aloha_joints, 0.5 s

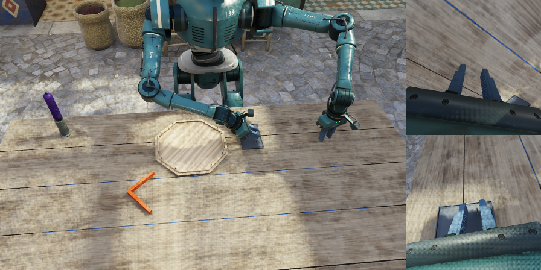R joints 59 12 -89 81 -88 38 -41, 405 160 62, -9 75 -65, 99 11 -1, 24. L joints 101 59 -125 80 -79 66 37, 494 421 113, 0 0 -100, 34 -94 0, 30. Torso joints 399. Base. Camera 1289 -153 1064, -66 6 -75, 9 100 0
[1.768, 1.023, -2.183, 1.399, -1.382, 1.159, 0.650, 0.27, 1.034, 0.202, -1.553, 1.418, -1.539, 0.672, -0.719, 0.22, 0.399, 0.000, 0.000, 0.000]

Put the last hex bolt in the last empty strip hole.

[1.768, 1.023, -2.183, 1.398, -1.382, 1.159, 0.650, 0.27, 0.993, 0.184, -1.552, 1.364, -1.530, 0.646, -0.787, 0.22, 0.399, 0.000, 0.000, 0.000]
